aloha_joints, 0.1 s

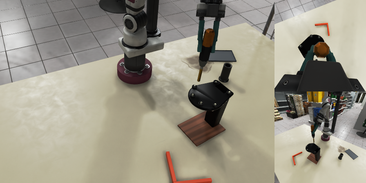R joints -26 -1 100 -49 78 41, 379 72 368, 44 -24 -87, -49 -87 0, 30. Camera 937 -445 871, -65 32 -69, 42 91 2
[-0.450, -0.023, 1.741, -0.851, 1.361, 0.718, 0.38]

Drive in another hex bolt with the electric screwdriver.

[-0.411, -0.054, 1.771, -0.813, 1.318, 0.652, 0.00]
